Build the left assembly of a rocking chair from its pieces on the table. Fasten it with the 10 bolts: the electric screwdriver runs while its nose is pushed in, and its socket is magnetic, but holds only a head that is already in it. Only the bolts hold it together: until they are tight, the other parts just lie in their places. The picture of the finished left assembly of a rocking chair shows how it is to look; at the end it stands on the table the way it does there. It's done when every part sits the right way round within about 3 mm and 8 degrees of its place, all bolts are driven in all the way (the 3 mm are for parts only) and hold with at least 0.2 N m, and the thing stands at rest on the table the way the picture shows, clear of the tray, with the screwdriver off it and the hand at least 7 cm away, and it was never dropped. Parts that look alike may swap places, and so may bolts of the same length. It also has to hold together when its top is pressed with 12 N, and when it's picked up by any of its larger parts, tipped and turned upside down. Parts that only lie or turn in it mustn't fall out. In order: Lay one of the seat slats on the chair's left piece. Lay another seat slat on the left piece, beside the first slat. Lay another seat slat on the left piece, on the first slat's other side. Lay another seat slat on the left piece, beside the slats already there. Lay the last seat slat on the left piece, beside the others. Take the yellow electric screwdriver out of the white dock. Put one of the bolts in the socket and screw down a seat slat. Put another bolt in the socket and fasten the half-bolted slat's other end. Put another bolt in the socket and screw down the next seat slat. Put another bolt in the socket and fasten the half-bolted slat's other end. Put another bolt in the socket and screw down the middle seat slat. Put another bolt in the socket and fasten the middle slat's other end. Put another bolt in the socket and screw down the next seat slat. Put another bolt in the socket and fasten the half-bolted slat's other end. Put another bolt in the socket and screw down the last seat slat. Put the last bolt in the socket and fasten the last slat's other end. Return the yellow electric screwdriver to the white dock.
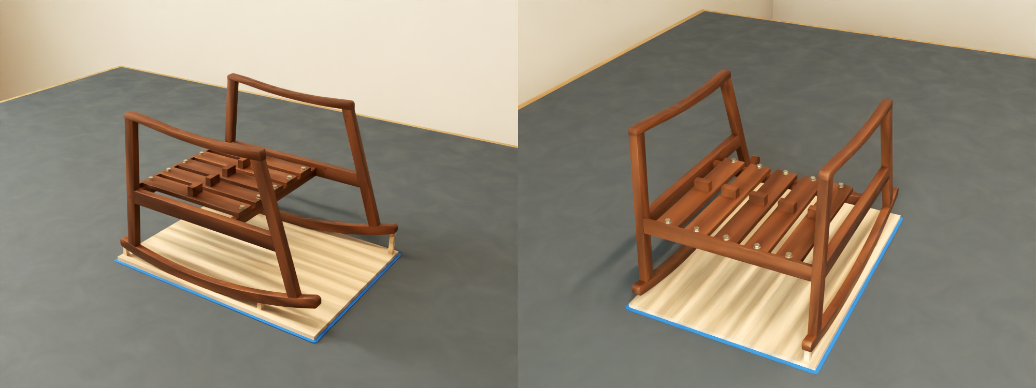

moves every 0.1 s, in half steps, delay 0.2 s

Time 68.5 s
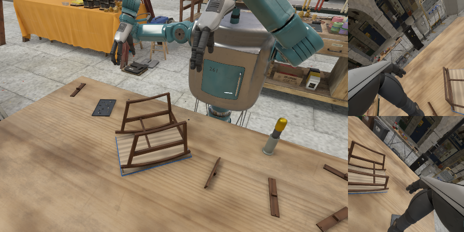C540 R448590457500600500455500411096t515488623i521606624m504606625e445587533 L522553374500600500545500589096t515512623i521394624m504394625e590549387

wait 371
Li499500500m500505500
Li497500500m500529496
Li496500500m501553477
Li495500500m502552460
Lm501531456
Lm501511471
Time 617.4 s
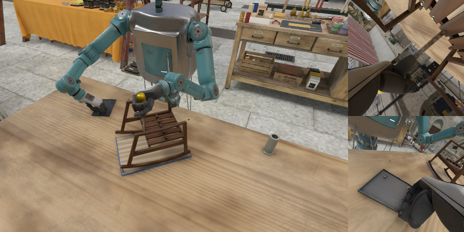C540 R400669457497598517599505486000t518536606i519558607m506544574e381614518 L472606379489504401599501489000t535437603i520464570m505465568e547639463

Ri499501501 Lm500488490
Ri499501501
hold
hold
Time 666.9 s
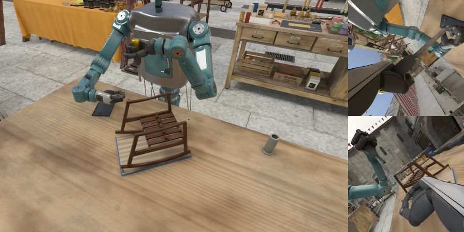C540 R443636453588508546547495412000t518541606i519553607m506544565e394632523 L449574435411503454546500411000t535437603i520464569m506465568e539627451

R530476500512520473500 L472506530
R534470500512520473500e519536541 L479510522
R539464499510520472500 L488514515502500501500
R539460498507518475500 L493514506m500488490
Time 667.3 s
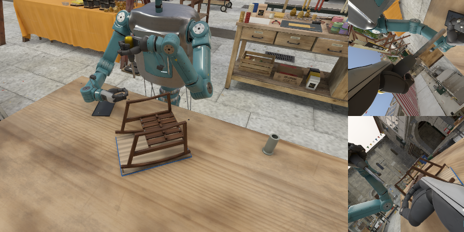C540 R449630452593486533533496406000t518541606i519553607m506544565e398640532 L442575442411503454546500411000t535437603i520464569m506465568e535628452

R530462499504512484500 L497512501
R515468501 L500508500
R504478501501502498500 L500506500i502490486
R502488501501500498500 L501504498
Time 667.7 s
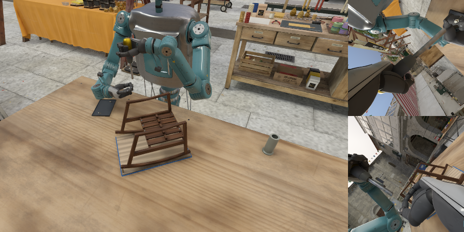C540 R455622451593471522522496402000t518541606i519553607m506544565e401644536 L441578444411503454546501411000t535437603i520464569m506465568e535630453

hold
R500498500
hold
hold
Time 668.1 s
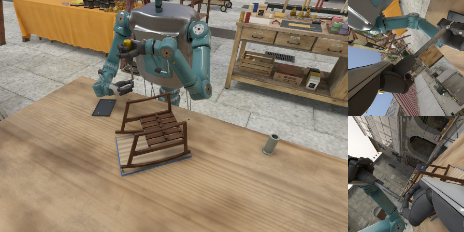C540 R456619451593470522522497402000t518541606i519553607m506544565e401644536 L441579443411503454546501411000t535437603i520464569m506465568e536631454

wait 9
Ri500497499
hold
hold
hold
hold
hold
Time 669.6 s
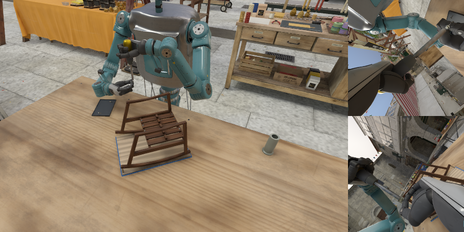C540 R456619451593471522522497402000t518541606i519553608m506544565e401644536 L441579443411503454546501411000t535437603i520464569m506465568e536631453

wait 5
Lm500488491
hold
hold
hold
hold
Lm500489490
hold
hold
R502498501499500502500
R503496499500498504500
R501494498500498504500
R500494500500498504500
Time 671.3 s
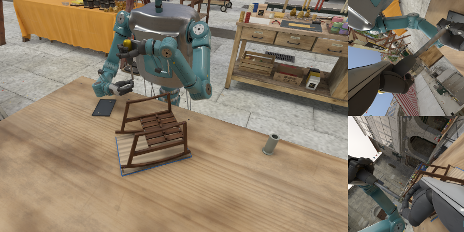C540 R456619452593471522522497402000t518541606i519553608m506544565e401644536 L441579443411503454546501411000t535437603i520464569m505465568e536631453

R499496502500498506500
R497496501500498506500t501502499
R498496499
R500496500499502502500
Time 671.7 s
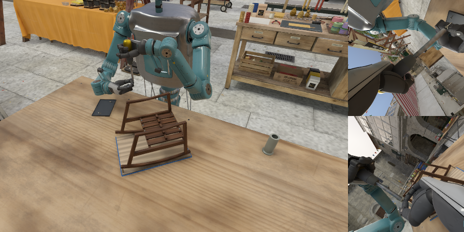C540 R456618452594475523524498403000t518541606i519553608m506544565e399642535 L441579443411503454546501411000t535437603i520464569m505465568e536631453

R499498502500504500500
R497498501500506500500
R498498499500506500500
R501498498500504500500
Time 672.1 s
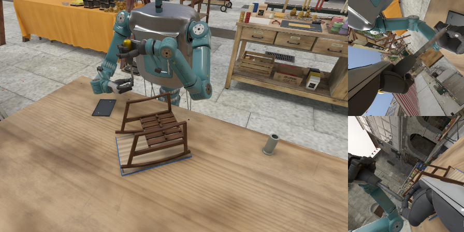C540 R456618452595476522522498402000t518540606i519553608m506544565e398643536 L441579443411503454546501411000t535437603i520464569m505465568e536631453

R503498499500504500500
R504498501500504500500
R501498503500504500500
R501498503500506500500
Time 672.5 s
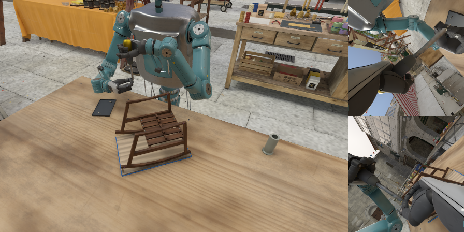C540 R456617451595476519519498402000t518540606i519553608m506544565e398643537 L441579443411503454546501411000t535437603i520464569m505465568e536631453

R499498504500506500500
R497500501500504500500
R497500501500504500500
R498500499500504500500 L500500500498500499500m500489490
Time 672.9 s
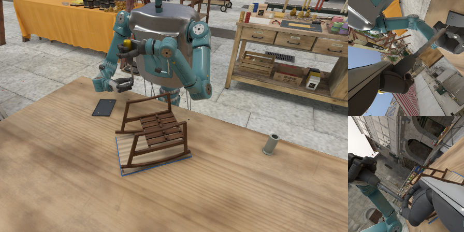C540 R456617452596476515515498401000t518540606i519553608m506544565e398644539 L441579443411503454546502411000t535437603i520464569m505465568e536631453

R501498498500506500500e493498506
hold
R500498500500504500500
R500498500500506500500
